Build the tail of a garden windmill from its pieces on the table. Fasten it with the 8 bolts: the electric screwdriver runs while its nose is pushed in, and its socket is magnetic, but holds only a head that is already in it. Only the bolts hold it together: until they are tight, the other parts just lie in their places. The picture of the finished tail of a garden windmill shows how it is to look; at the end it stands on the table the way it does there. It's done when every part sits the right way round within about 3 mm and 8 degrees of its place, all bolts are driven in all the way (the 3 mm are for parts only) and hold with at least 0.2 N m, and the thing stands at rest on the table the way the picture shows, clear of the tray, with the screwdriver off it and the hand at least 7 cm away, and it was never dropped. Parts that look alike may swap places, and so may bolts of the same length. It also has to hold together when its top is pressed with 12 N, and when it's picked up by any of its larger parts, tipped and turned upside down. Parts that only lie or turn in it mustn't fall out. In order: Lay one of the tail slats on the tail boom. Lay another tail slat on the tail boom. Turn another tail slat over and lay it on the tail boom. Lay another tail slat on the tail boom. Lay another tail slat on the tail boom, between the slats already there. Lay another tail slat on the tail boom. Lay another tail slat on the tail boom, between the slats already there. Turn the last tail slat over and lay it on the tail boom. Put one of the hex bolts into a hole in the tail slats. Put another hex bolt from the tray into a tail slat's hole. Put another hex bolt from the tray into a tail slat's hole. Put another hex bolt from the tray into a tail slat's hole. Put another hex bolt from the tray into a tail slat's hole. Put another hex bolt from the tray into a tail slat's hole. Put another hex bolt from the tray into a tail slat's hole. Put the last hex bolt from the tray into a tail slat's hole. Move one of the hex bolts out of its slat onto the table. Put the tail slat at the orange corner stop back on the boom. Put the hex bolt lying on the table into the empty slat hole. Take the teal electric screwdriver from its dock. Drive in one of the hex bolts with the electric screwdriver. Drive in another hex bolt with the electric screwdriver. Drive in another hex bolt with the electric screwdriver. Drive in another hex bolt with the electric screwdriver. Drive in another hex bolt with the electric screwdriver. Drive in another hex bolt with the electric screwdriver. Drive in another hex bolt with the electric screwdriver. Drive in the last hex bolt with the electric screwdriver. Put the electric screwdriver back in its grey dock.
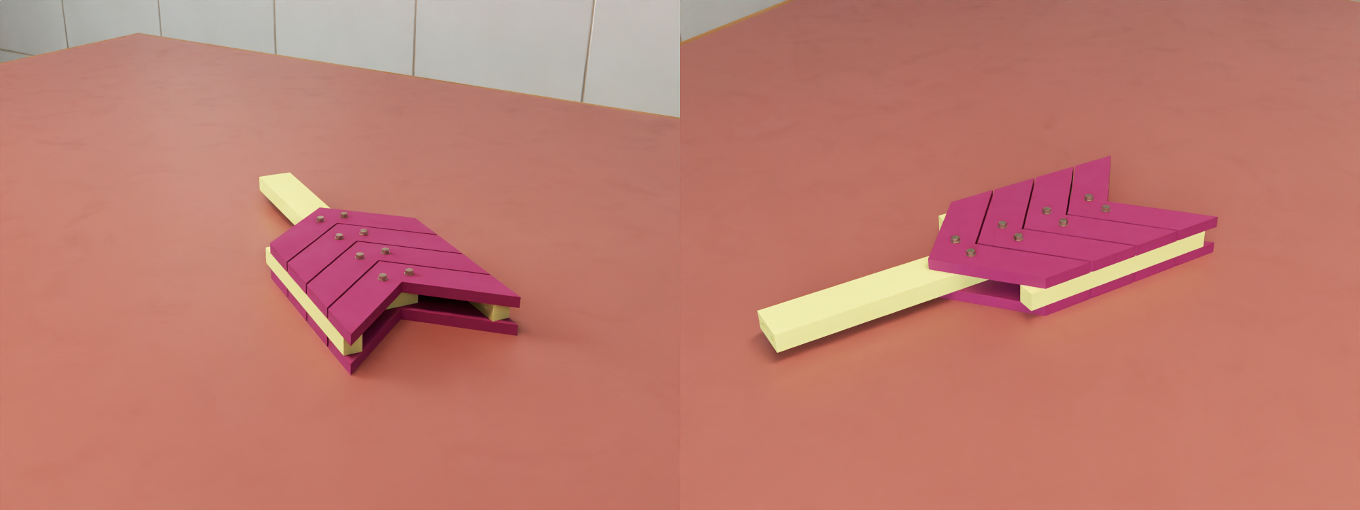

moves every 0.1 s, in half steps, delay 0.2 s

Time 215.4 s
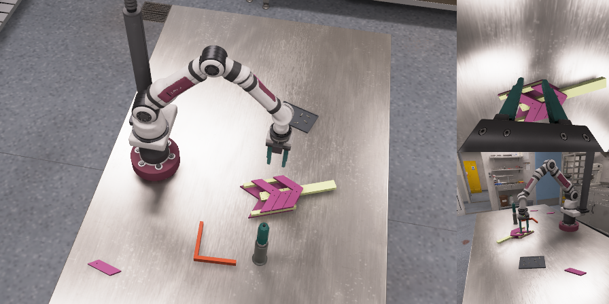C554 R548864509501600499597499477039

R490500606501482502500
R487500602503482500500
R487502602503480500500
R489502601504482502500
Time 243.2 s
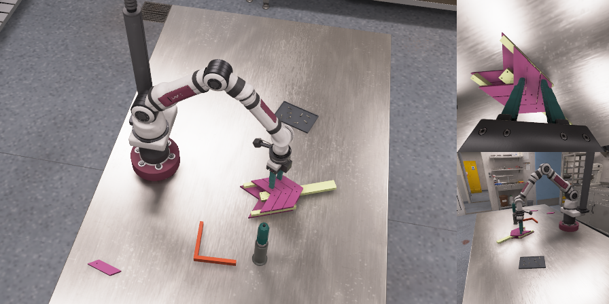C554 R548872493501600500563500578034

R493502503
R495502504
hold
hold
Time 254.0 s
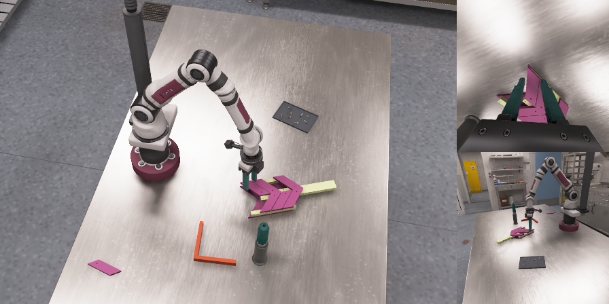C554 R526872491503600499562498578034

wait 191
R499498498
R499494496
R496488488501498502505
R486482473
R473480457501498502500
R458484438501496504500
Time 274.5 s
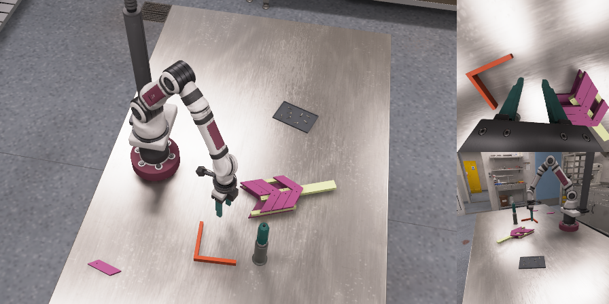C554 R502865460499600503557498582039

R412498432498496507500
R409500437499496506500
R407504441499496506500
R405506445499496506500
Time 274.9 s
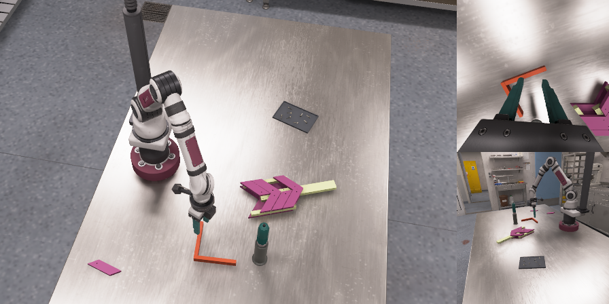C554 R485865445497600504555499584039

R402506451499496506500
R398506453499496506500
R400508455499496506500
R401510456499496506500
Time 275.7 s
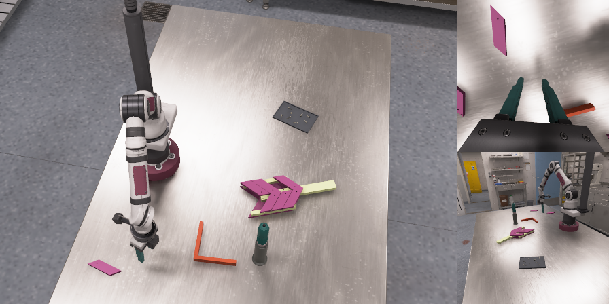C554 R440868424492600506550499587039

R413514480501496507500
R425514486502496506500
R444512491
R471508495
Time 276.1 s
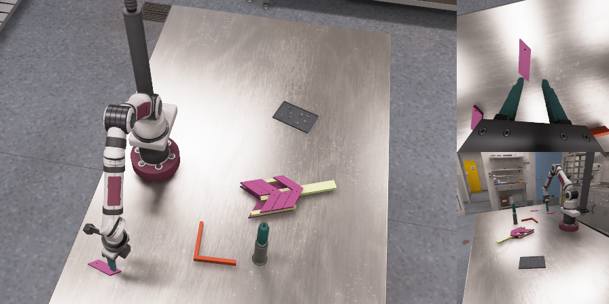C554 R423871419490599507547499588039

hold
hold
hold
hold
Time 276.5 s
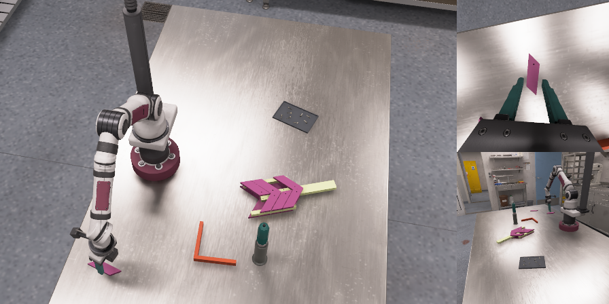C554 R415872418489599507546499589039

hold
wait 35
R500504500
R498516501
R497524500
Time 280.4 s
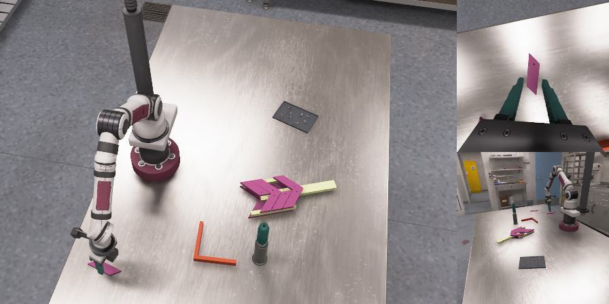C554 R415872418488599507546499589039

R500522500
R500514500
R500508500
R500504500
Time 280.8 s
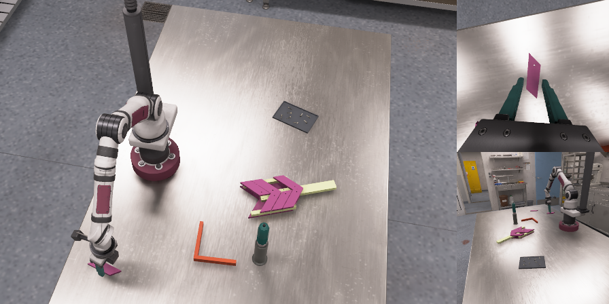C554 R415877418488599507546499589039

hold
hold
R500500500500500500495
hold
hold
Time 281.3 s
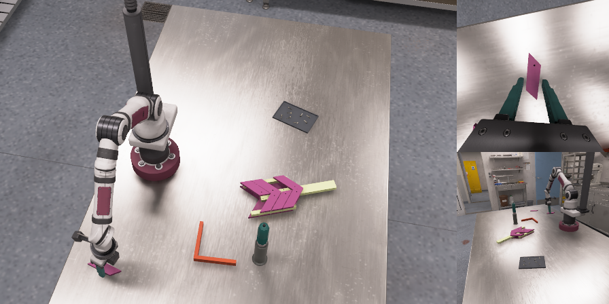C554 R415878418488599507546499589039

R500500500500500500495
hold
R500500500500500500495
hold
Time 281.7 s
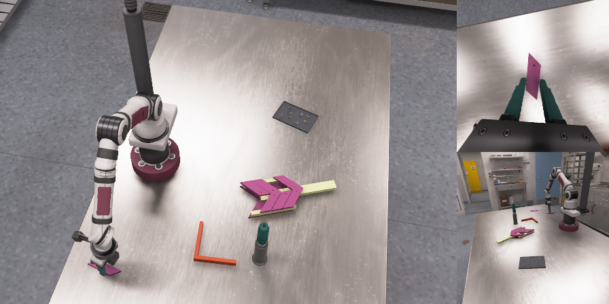C554 R415878418488599507546499589029

R500500500500500500495
hold
R500500500498500501495
hold
R500500500500500500500
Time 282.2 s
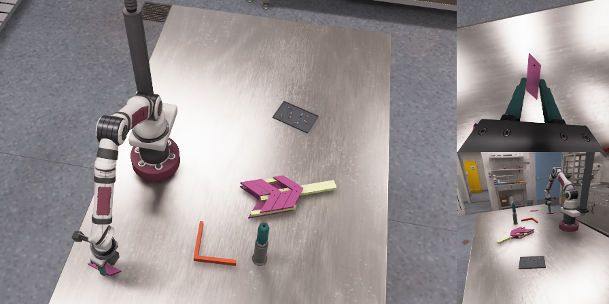C554 R415878418488599507546499589027

hold
hold
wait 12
R506496501500498500500
R512486503502492499500
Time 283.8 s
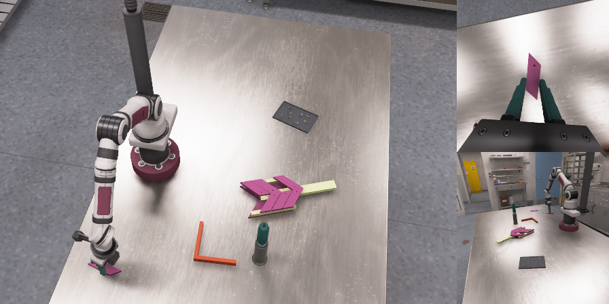C554 R415878418488599507546500589027

R524476504503484498500
R539470504502472496500
R555466508502460493500
R571462515504450492500
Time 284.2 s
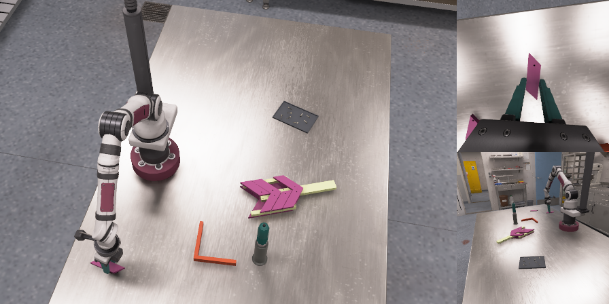C554 R419874419488599506538499592027

R585462519504446492500
R593466520504444492500
R598472524504444492500
R599476528504444492500
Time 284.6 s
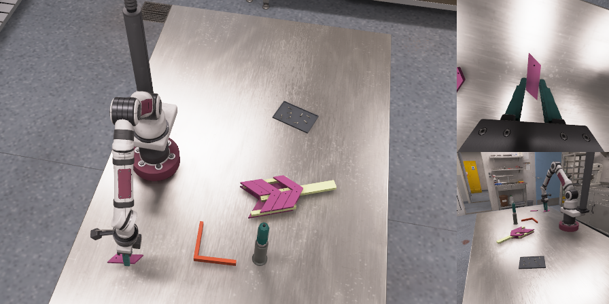C554 R437865423491600504496496600027

R599480534502446493500
R600482538501446492500
R599484541501448492500
R598486542502448493500
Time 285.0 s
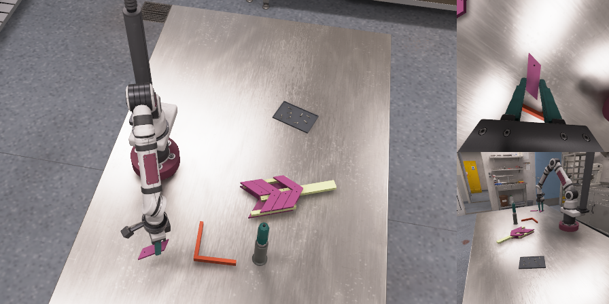C554 R456861429493600501461496592027

R596486546502448493500
R595486552502450493500
R598488555501450494500
R602494557501450494500
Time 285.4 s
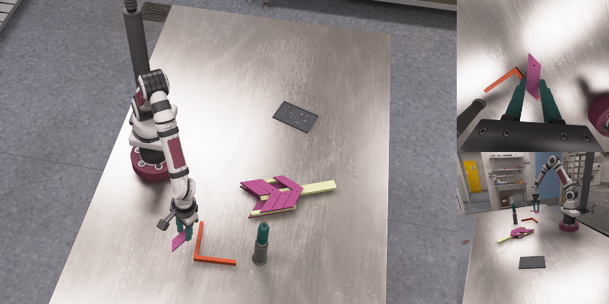C554 R476858438496600500429498570027

R602498557499450493500
R595498557499450493500
R587498561498450494500
R585500565499448496500
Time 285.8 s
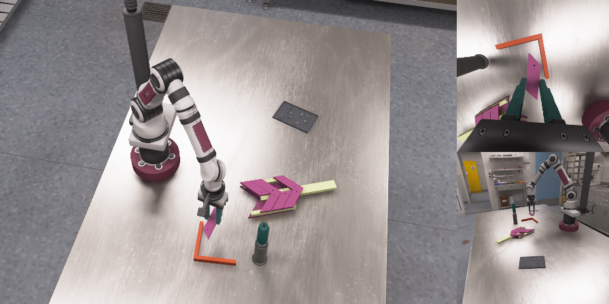C554 R500856452499600497406500534027

R587502567499448496500
R587506567499446496500
R585510568496444495500
R579516570496444495500
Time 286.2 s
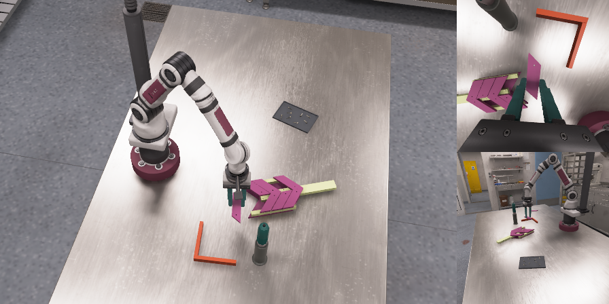C554 R516857464502600495400502501027

R575518571496444495500
R569524567496444498500
R564528564496444498500
R560532562496446498500
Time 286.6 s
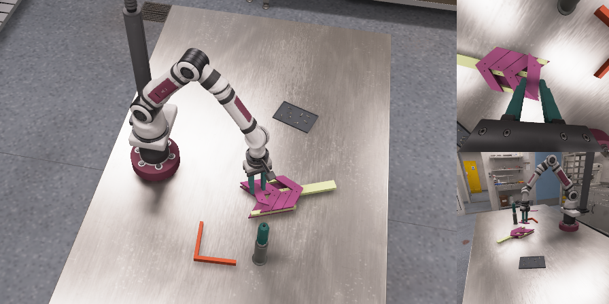C554 R534861480505600492411501455027

R552532556495450497500
R539528543496460498500
R525520528497472500500
R511510514499486498500
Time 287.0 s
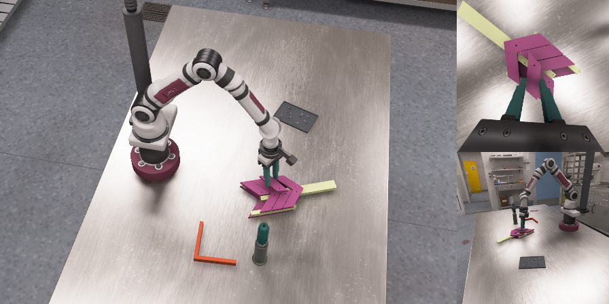C554 R545867492509599490432499427027

R502502503
hold
hold
hold
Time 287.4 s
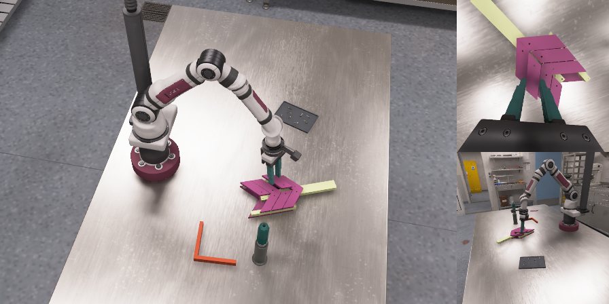C554 R546868493510599490437499422027

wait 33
R499506498
R498512497
R500512497
R502510499
R503508500
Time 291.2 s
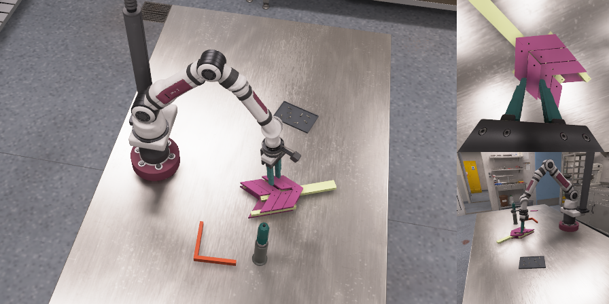C554 R546870493510599491437499423027

R504504499
R503502498
hold
hold
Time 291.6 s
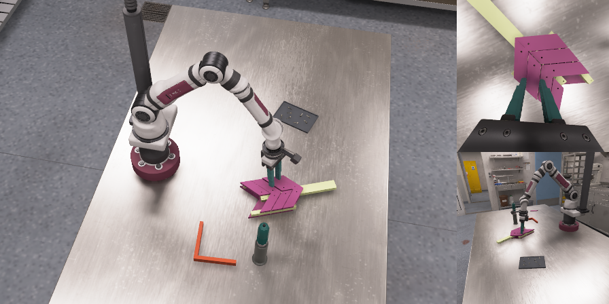C554 R547871493510599490437499423027

R500500500500500500514
R500500500500500500507
hold
hold
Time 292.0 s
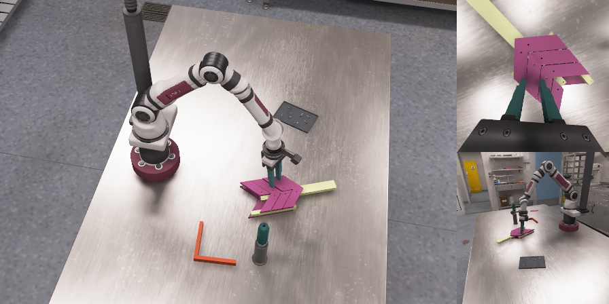C554 R547872493510599490437499423034

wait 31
R502500499
R503498495
R507498492
R511496491
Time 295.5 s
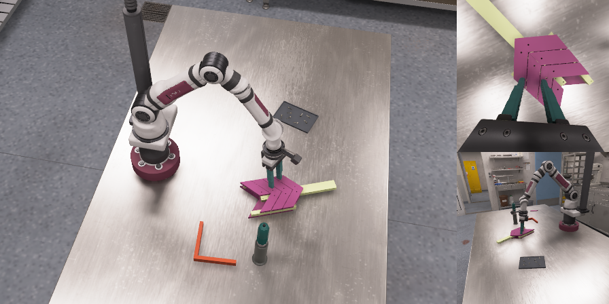C554 R547872492510599490437499423034

R512494493
R511496494
R508498494
hold
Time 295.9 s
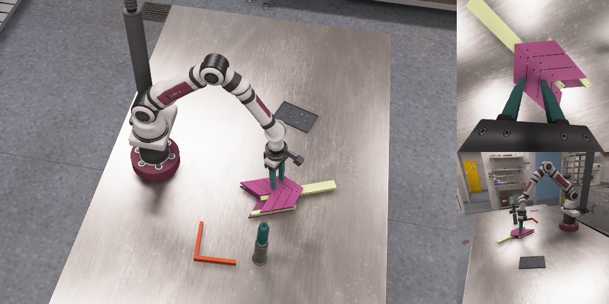C554 R549871491510599491437499423034

R502498499502500499500
R500498500502500499495
R500500500
hold
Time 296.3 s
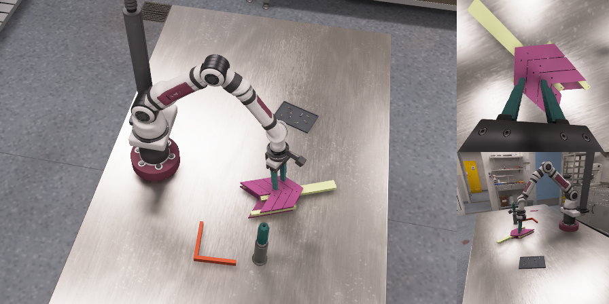C554 R550870490510599491437499423034

R500500500500498500495
hold
R500500500500500500495
hold
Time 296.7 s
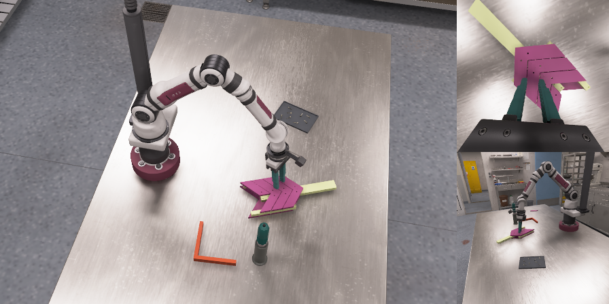C554 R550870490510599491437500422024

R500500500500500500495
hold
hold
hold
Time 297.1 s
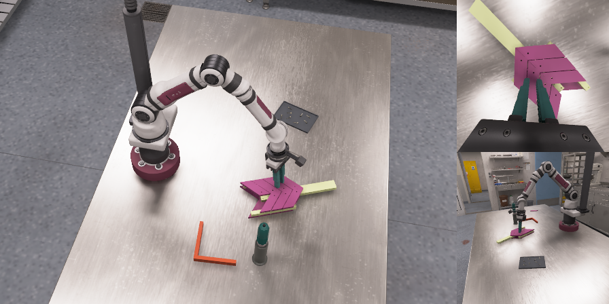C554 R550870490510599491437500422014

R500502500
R500504500
R500506500500500500503
R500506500
R500504500
R500504500500500500495
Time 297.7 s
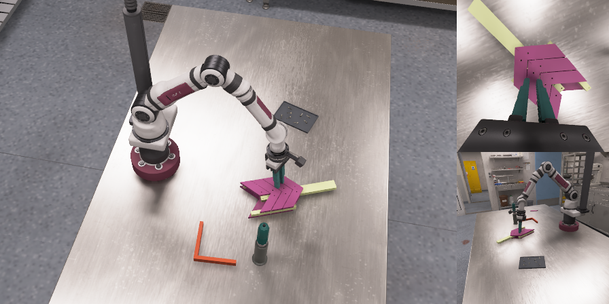C554 R550871490510599491437500422014

R500502500
R500498500
R500494500
R502492499500500500522
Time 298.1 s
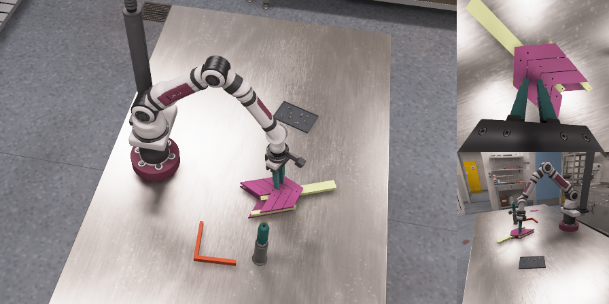C554 R550872490510599491437500422012

R502494499
hold
hold
hold
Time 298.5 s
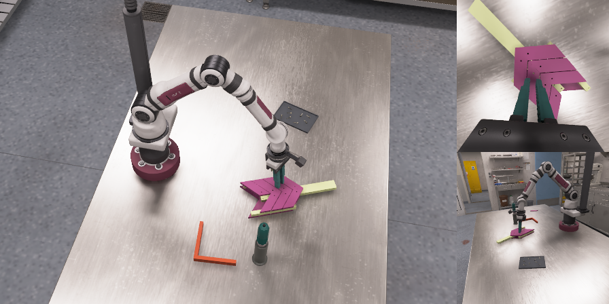C554 R550871490510599491437500422021

hold
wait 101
R499496498500502500500
R496488495499506498500
R491480489500512497505
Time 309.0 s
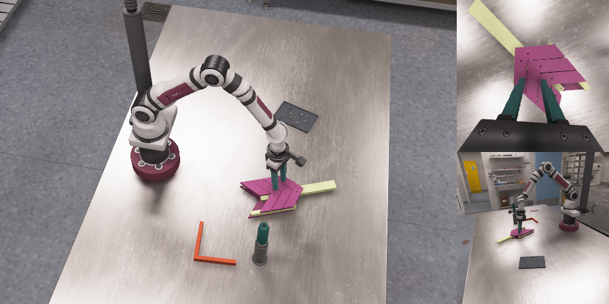C554 R550871490510599491437500422034

R480472475502524496500
R468466459502536493500
R453468451501546492500
R441470445501552489500
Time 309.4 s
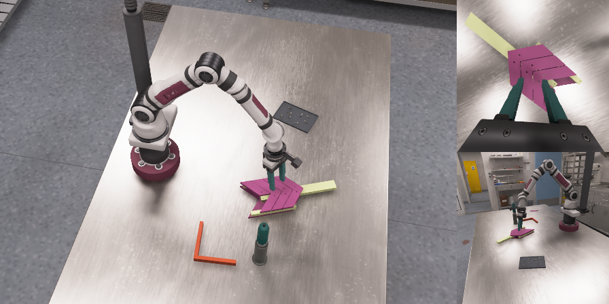C554 R547865486512599490427502432039

R436474439503556488500
R434478430504556489500
R433480428504554489500
R430482428504554489500
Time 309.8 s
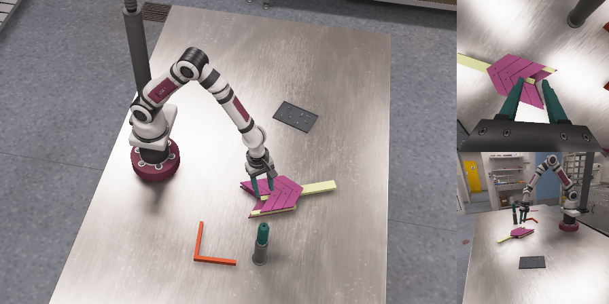C554 R532859471518598487406513470039

R426486423506554488500
R422492419506554488500
R419494421506552488500
R419494424506550488500
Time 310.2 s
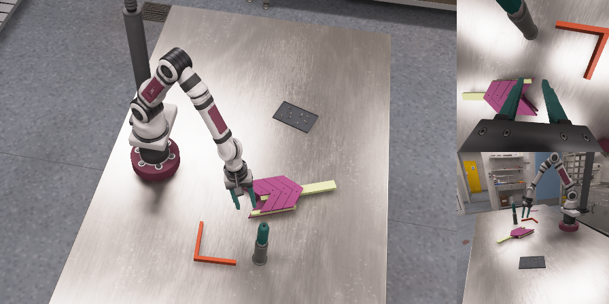C554 R517856455522596484403524509039

R418498423506550488500
R418502420506550488500
R418502417508550488500
R418502420508548488500
